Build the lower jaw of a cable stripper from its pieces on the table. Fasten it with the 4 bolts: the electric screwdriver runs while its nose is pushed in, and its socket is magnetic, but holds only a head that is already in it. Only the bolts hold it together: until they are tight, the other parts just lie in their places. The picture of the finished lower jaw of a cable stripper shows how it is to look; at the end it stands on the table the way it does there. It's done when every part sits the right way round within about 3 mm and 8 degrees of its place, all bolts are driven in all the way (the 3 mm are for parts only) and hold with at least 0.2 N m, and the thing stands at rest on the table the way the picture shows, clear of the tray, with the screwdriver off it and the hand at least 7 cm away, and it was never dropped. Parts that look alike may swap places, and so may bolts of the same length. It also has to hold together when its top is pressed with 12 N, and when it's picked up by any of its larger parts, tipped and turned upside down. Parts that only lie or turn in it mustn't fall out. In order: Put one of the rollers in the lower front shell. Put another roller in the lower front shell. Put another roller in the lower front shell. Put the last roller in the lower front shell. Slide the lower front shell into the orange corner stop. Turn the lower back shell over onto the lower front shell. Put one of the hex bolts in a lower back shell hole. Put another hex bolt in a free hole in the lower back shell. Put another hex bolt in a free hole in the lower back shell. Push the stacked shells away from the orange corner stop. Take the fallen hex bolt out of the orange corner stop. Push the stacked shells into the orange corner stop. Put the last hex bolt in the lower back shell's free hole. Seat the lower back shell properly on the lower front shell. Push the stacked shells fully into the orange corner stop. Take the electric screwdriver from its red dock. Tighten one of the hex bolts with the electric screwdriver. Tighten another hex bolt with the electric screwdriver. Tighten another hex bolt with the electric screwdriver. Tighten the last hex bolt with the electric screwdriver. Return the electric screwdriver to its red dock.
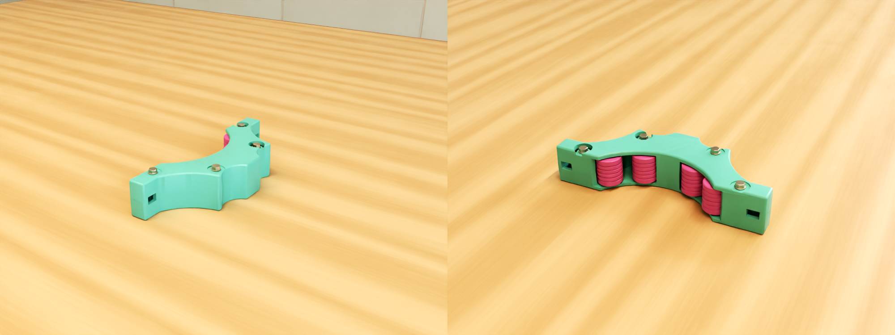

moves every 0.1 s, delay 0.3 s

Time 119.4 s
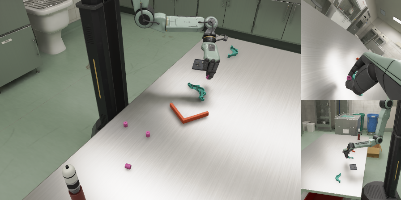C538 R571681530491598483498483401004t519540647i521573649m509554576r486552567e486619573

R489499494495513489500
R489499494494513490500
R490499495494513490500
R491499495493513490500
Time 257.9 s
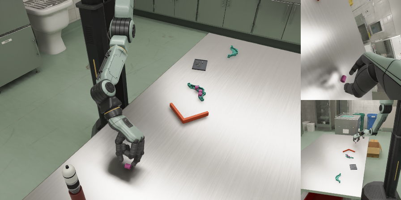C538 R475684397483587454592497461018t519530648i520581650m508553589r487548580e465612513

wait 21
R500503500
R500506500500501501500
R500510501
R501512501
R500510500
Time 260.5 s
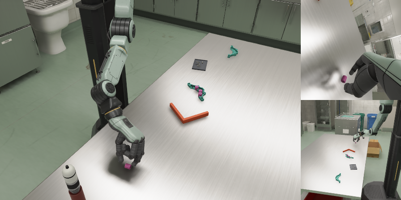C538 R475686397482587454592498461018t519530648i520581650m508553589r487548580e466612513

R500506500
hold
hold
R500500500
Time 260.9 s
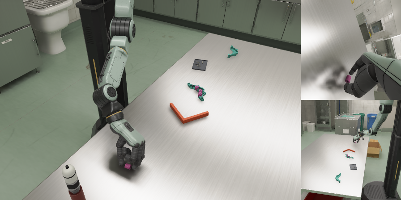C538 R475690397482587454592498460018t519530648i520581650m508553589r487548580e466611512

Rt500502500i500499500
hold
Rt501506499i501496499m500500498r500500498
Rt501509498i501492498m500500496r500500496
Rt501509498i501492498
Rm500500496r500500496
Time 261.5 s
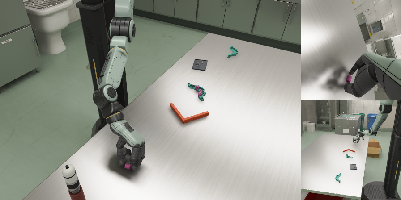C538 R475690397482587454592498460016t519532648i520581650m508552589r487548580e466611511

Ri500496500m500500496r500500497
Rt500504500m500500496r500500497
Rt500505499i500495499m500500496r500501497
Rt500506499i501494499m500500496r500501497
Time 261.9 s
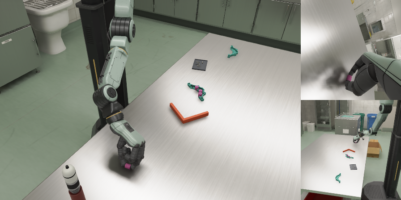C538 R475690397482587454592498460006t520539647i521574648m508553584r487548574e466611511

Rt500507499m500500496r500501497
Rr500501497
Ri501493498m500501498r500501498
Rt501508498i501492498r500502499
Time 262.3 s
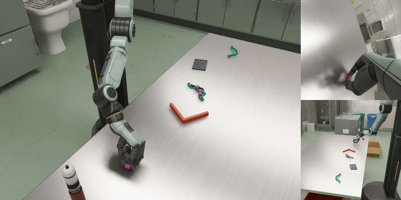C538 R475690397482587454592498460005t520539647i521574649m508553579r487549571e466611511

Rm500501499r500502499
hold
hold
hold
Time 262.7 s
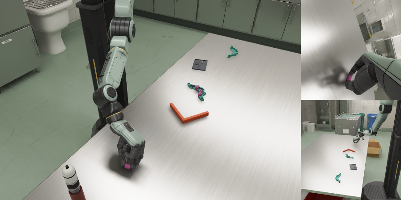C538 R475690397482587454592498460005t519539648i521573649m508554576r487551568e466611512

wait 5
R500498500
R500494500
R501489501500502500500t502508498
R503486503500504500500
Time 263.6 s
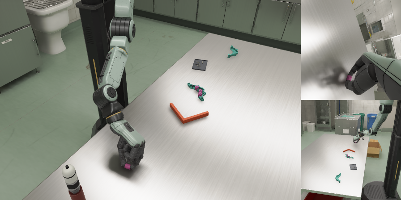C538 R475690397482587454592498460005t519539648i521573649m508554576r487552567e466611512

R507487506500507500500
R509490509500511500500t501508498
R512493513500515500500
R515495515500517500500
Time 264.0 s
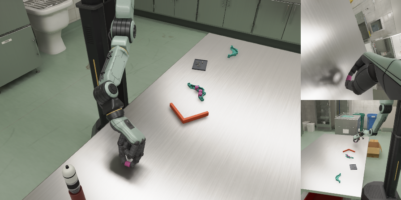C538 R476685398480587455590498456005t520539648i521574649m508554576r487552567e468615517

R516497515500518500500i501492498
R514497515500519500500
R514498516500519500500
R515498516500518501500
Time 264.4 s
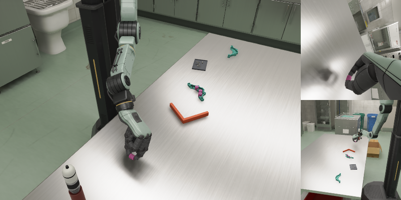C538 R481682404470587461578498437005t520539648i521574649m508554576r487552567e473621528

R516498515500518501500
R516499515499519500500
R515500516499519500500
R514500515500519500500t500508498
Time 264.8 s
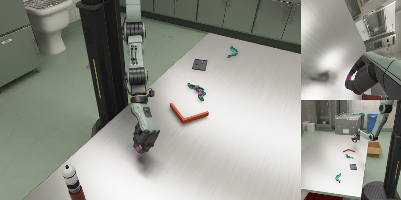C538 R487681411460587471557499418005t520539648i521574650m508554576r487552567e479625536

R514500514500518500500
R514501514501518501500
R514502515501519501500
R515501514500519500500
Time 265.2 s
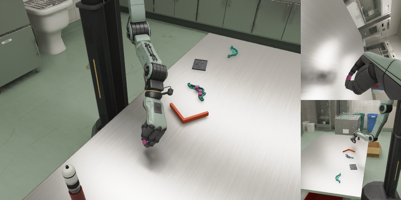C538 R493681418454587483531497405005t520539648i521574650m508554576r487552567e484625539

R514501514500518500500t501508498
R513501515501518500500
R514502514501519500500
R515503514501519500500
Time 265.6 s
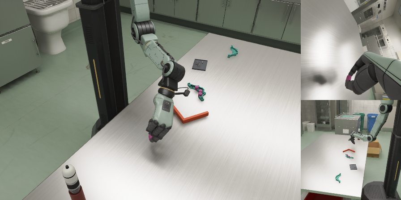C538 R499681425451587496503497400005t520539648i521574650m508554576r487552567e489624537

R514503514501518500500
R513504515501518500500
R513504516501519500500
R513504516501519500500
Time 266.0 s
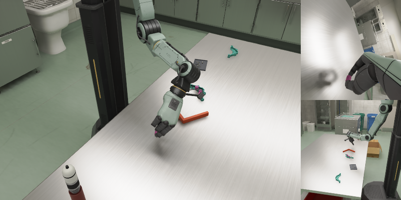C538 R505682432452587509478497403005t520539648i521574650m508554576r487552567e495621533

R512505515501518500500
R512505514501517500500
R510506512500515500500
R508506509500512500500
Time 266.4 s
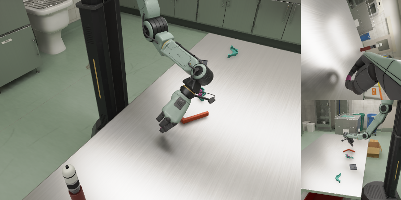C538 R511684440457587524448498415005t520539648i521574650m508554576r487552567e504615526

R505507506501507500500
R503507503501503500500
R501506501
R500504499
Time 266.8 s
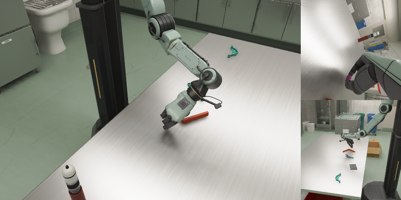C538 R515687445462587532432497427005t520539648i521574650m508554576r487552567e509609520

R499502500
hold
hold
hold
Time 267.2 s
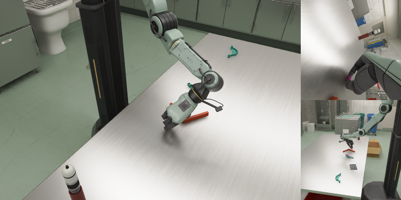C538 R516690445463587533431498428005t520539648i521574650m508554576r487552567e510608519

hold
Rt501507498
Rt501503499i501496499
Rt500499500i500501500
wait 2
Rt500499500i500501500
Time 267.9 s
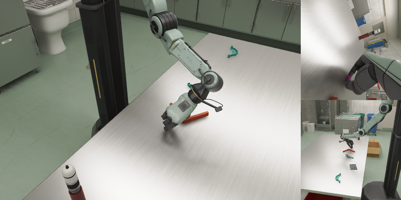C538 R516689445463587533431498428007t520538648i521574650m508554576r487552567e510608519

Rt500498500i500502500
Rt500494500i499505500m500500501r500499501
Rt500494500i499505500m500498505r500498506
Ri499504500m500499504r500497508
Rt500498500m500499508r500498508
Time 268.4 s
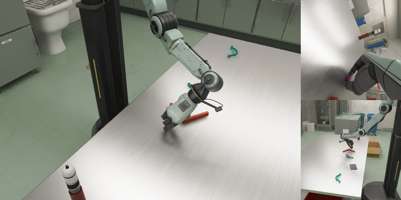C538 R516689445463587533431498428010t520536648i521577650m508554576r487552567e510608519

Rm500500506r500499506
Rm500500504
Rt500499501m500500503r500500502
hold
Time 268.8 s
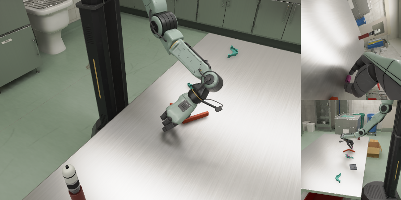C538 R516689445463587533431498428016t520531648i520582650m508552583r487549577e510608519

Rm500500503
Rm500500503
hold
hold
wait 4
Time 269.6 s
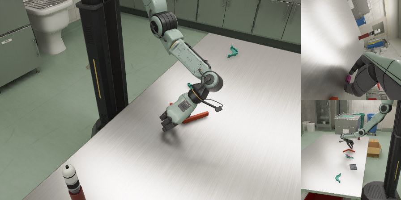C538 R516689445463587533431498428017t519530649i520582650m508552590r487549579e510608519

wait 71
R500499500500498500500
R500498501501496501500
R501497501502492502500
R502495501502488502500
R501494502502485503500
R501493502502483504500
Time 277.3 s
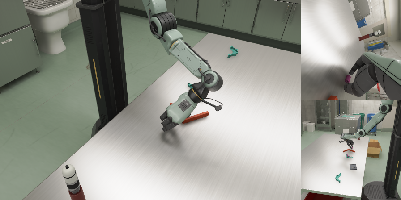C538 R516689446459586532436498423017t519530649i520582650m508552590r487549579e509610521

R502494502502482504500
R502495503502482505500
R501495503502483505500
R501496503501483505500
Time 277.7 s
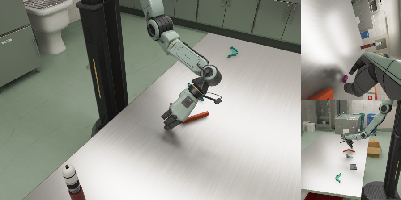C538 R516686446449583524454498411017t519530649i520582650m508552590r487549579e506615528

R501496503501482505500
R500497503501482505500
R500498503500483504500
R500498503500483504500
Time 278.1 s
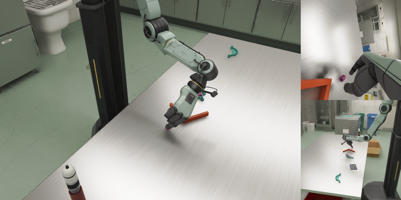C538 R516683447437578509483498401017t519530649i520582650m508552590r487549579e500622539

R500498503500482505500
R501499503499482505500
R500499503499483505500
R499499503499483505500
